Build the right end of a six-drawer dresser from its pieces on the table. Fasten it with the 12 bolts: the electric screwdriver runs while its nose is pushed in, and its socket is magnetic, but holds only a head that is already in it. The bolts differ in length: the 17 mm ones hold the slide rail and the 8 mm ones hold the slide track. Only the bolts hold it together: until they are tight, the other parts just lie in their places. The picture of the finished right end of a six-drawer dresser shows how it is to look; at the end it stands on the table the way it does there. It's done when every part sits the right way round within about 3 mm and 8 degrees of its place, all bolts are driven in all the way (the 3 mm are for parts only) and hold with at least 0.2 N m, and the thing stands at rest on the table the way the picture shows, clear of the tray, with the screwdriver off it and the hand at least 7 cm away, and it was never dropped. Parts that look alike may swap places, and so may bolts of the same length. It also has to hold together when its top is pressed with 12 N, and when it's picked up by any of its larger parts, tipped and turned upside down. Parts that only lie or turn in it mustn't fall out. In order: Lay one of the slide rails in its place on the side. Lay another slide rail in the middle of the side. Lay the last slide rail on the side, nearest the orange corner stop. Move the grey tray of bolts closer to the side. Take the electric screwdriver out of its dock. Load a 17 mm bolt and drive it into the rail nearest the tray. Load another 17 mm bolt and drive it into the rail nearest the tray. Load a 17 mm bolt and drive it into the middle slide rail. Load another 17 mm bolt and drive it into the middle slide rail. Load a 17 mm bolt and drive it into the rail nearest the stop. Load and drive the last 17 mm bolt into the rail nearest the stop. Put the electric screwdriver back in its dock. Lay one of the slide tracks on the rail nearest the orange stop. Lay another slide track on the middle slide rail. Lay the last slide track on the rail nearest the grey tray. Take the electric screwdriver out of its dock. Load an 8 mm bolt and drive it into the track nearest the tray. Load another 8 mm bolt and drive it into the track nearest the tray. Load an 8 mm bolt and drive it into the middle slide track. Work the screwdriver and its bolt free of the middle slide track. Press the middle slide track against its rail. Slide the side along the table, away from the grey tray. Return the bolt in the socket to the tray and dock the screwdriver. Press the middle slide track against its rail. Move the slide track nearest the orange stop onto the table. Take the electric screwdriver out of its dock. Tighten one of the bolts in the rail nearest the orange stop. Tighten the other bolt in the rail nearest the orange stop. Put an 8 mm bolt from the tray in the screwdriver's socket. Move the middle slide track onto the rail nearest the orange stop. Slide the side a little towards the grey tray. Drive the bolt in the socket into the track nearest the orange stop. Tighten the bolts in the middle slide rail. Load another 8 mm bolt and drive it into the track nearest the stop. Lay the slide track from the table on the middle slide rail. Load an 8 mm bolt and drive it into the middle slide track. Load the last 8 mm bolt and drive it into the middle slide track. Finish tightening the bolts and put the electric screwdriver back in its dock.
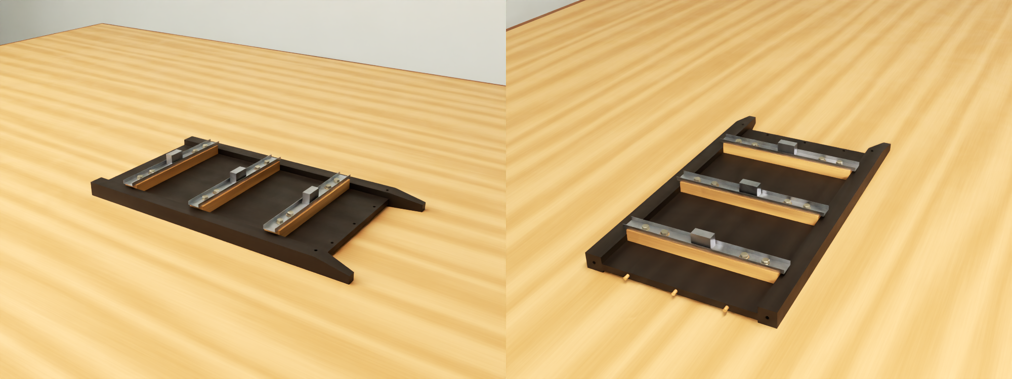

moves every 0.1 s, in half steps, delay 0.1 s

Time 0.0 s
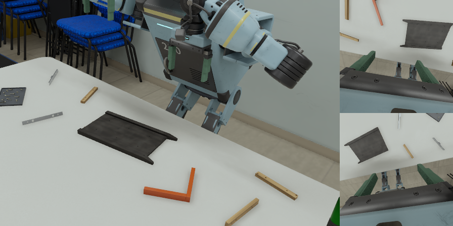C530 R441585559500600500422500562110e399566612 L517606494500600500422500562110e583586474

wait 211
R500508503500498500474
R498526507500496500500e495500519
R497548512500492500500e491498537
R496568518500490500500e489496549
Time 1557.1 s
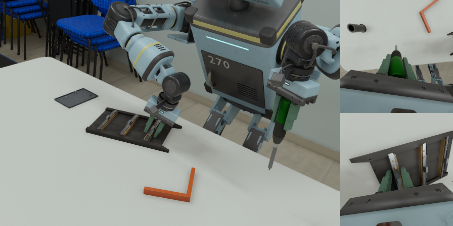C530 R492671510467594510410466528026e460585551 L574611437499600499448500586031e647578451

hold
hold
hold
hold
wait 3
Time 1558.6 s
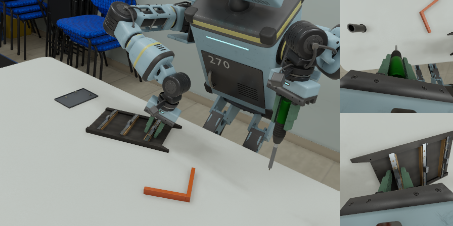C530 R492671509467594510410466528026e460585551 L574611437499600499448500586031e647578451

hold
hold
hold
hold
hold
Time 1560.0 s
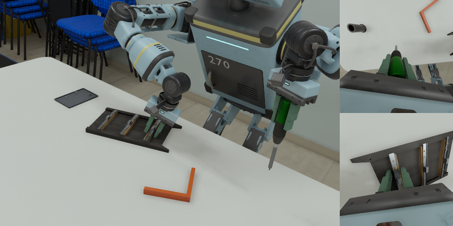C530 R492671509467594510410466528026e460585551 L574611437499600499448500586031e647578451

R503490500500500497500
R508484497498500494500
R503486498496500488500
R500494500494500479500
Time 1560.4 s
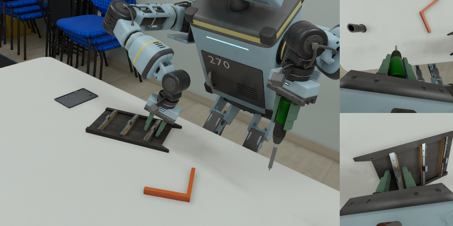C530 R493669509470595509409469528034e460584552 L574611437499600499448500586031e647578451

R497500502493500478500
R497500502491500476500
R496498501493500475500
R494500502494500477500
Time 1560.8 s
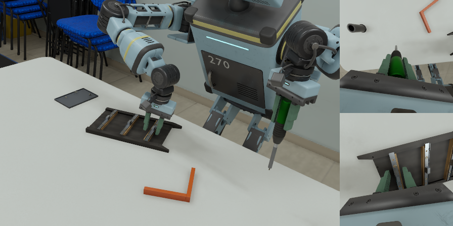C530 R493668509487599504405486529034e453586560 L574611437499600499448500586031e647578451

R496506501494500482500
R498512501494500487500
R499516498497500492500
R499518498
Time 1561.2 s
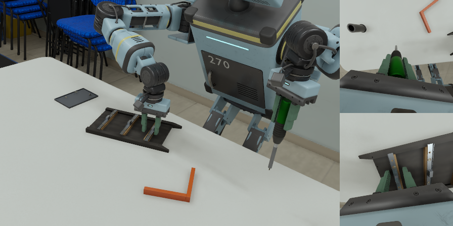C530 R492670509499600500404499529034e448589567 L574611437499600499448500586031e647578451

R500512500
R500504500
hold
R500500500500500500466
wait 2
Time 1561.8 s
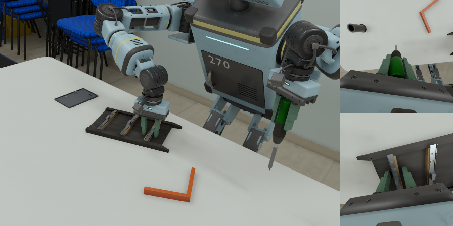C530 R492672509500600500404500529034e448591567 L574611437499600499448500586031e647578451

hold
hold
hold
hold
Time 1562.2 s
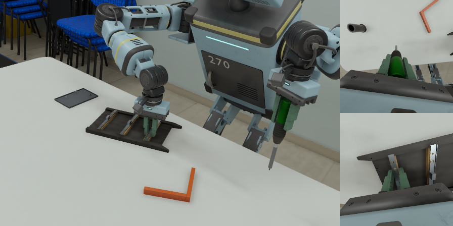C530 R492672509500600500404500530016e448591567 L574611437499600499448500586031e647578451

hold
hold
hold
hold
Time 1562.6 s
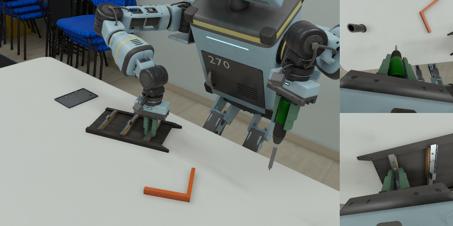C530 R492672509500600500404500530015e448591567 L574611437499600499448500586031e647578451

hold
hold
hold
hold
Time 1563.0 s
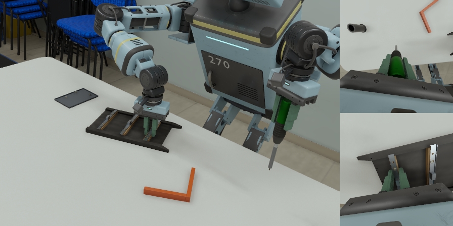C530 R492672509500600500404500530015e448591567 L574611437499600499448500586031e647578451

hold
hold
hold
hold
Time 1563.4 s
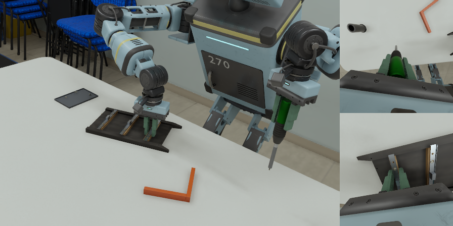C530 R492672509500600500404500530015e448591567 L574611437499600499448500586031e647578451

hold
hold
hold
hold
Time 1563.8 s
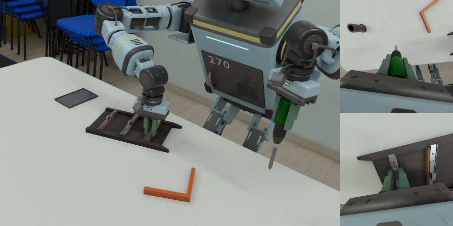C530 R492672509500600500404500530015e448591567 L574611437499600499448500586031e647578451

hold
hold
hold
hold
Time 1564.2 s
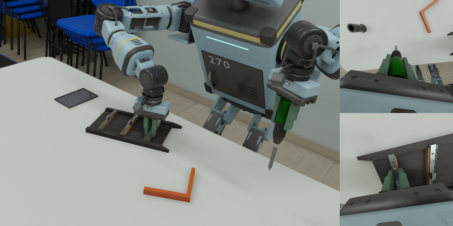C530 R492672509500600500404500530015e448591567 L574611437499600499448500586031e647578451

hold
hold
hold
hold
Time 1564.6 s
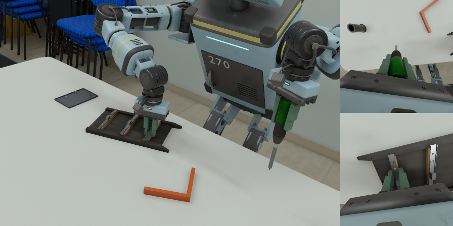C530 R492672509500600500404500530015e448591567 L574611437499600499448500586031e647578451

hold
hold
hold
R502500499
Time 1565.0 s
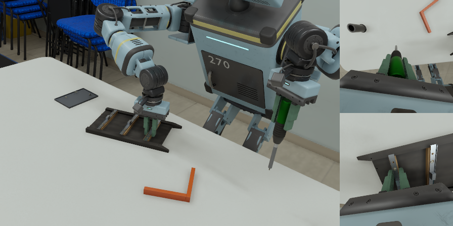C530 R492672509500600500404500530015e448591567 L574611437499600499448500586031e647578451

R504500486
R509500470500498500500
R514500456500494500500
R517500451499492498500
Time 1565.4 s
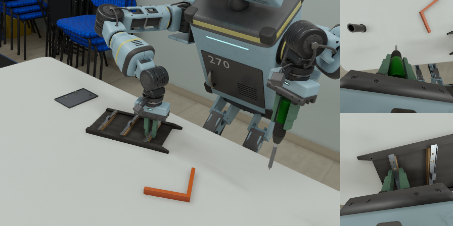C530 R492672507499600501405499530015e450591564 L573611437499600499448500586031e647578451

R519500450
R519500452499494498500
R519500452e529500462
R517500451500494500500
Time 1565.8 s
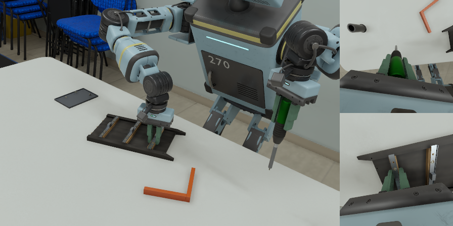C530 R496672497500600501403500526015e455593557 L574611437499600499448500586031e647578451

R516500452500494500500
R516500452498494501500
R515500455498494501500
R515500455
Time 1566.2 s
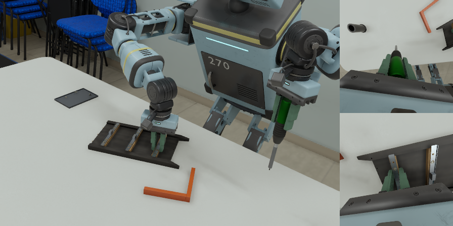C530 R499672487500600501403500523015e462594549 L574611437499600499448500586031e646579451

R514500456499496498500
R510500461499496498500
R505500478
hold
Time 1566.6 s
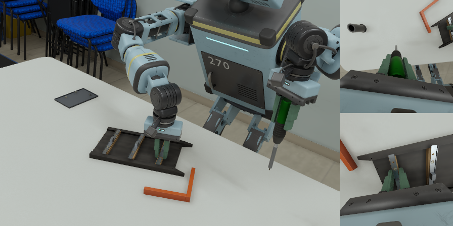C530 R502672478500600501402500519015e468596543 L574611437499600499448500586031e646579451

R500500497
hold
hold
R500500500
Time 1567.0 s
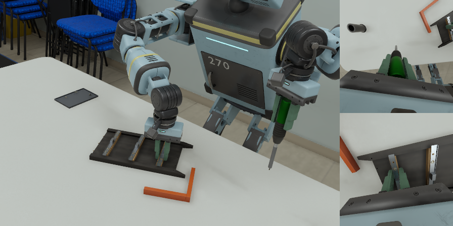C530 R503672476500600501402500520015e469596542 L574611437499600499448500586031e646579451

hold
hold
hold
hold
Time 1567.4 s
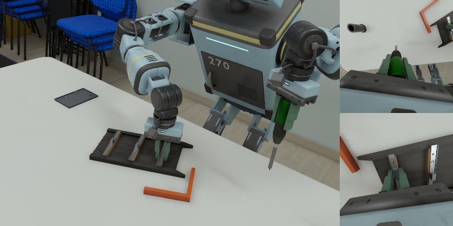C530 R503672476500600501402500520015e469596542 L574611437499600499448500586031e646579451

hold
hold
hold
hold
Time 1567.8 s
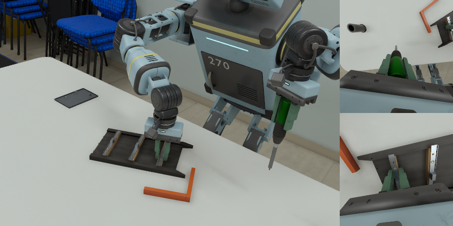C530 R503672476500600501402500520015e469596542 L574611437499600499448500586031e646579451

hold
hold
hold
hold
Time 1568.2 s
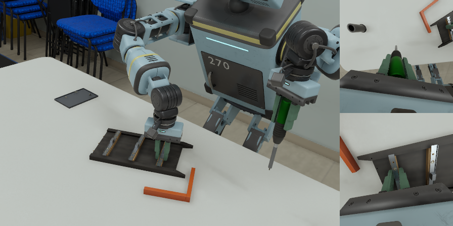C530 R503672476500600501402500520015e469596542 L574611437499600499448500586031e646579451

hold
hold
hold
hold
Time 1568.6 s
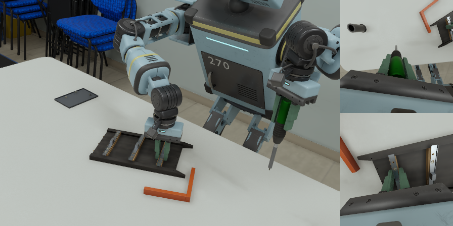C530 R503672476501600501402500520015e469596542 L574611437499600499448500586031e646579451

hold
hold
hold
hold
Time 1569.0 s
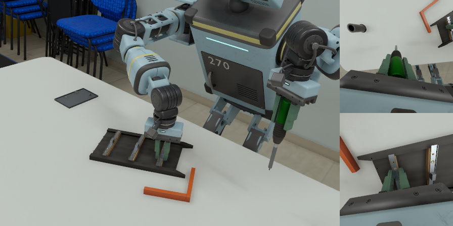C530 R503672476501600501402500520015e469596542 L574611437499600499448500586031e646579451

hold
hold
hold
hold
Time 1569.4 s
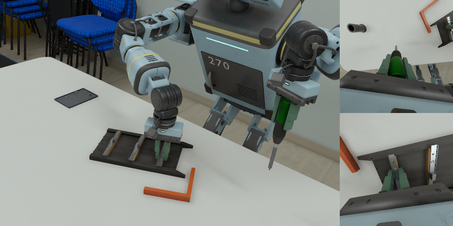C530 R503672476501600500402500520015e469596542 L574611437499600499448500586031e646579451

hold
hold
hold
hold
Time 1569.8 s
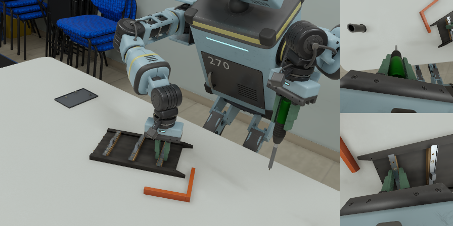C530 R503672476501600500402500520015e469596542 L574611437499600499448500586031e646579451

hold
hold
hold
hold
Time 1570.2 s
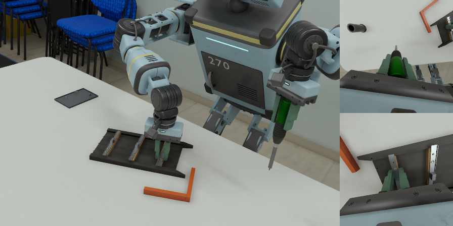C530 R503672476501600500402500520015e469596542 L574611437499600499448500586031e646579451

hold
hold
hold
hold
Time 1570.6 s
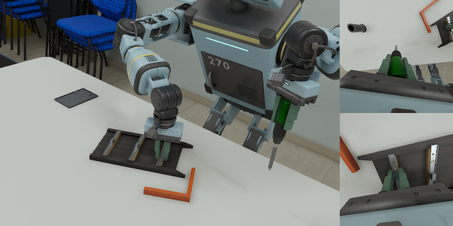C530 R503672476501600500402500520015e469596542 L574611437499600499448500586031e646579451

hold
hold
hold
R503500498
